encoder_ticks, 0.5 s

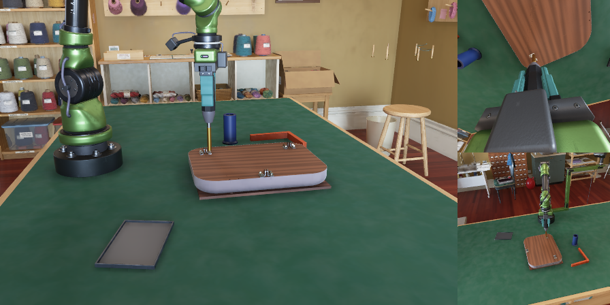R joints 28 2 14 117 -21 71 -19, 312 -80 179, 0 0 -100, -25 -97 0, 32. Camera 200 -1078 375, 15 94 -32, 99 -16 -1
2363,2070,2204,3385,1815,2859,1830,32

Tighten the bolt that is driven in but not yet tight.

2362,2076,2204,3388,1816,2849,1835,1
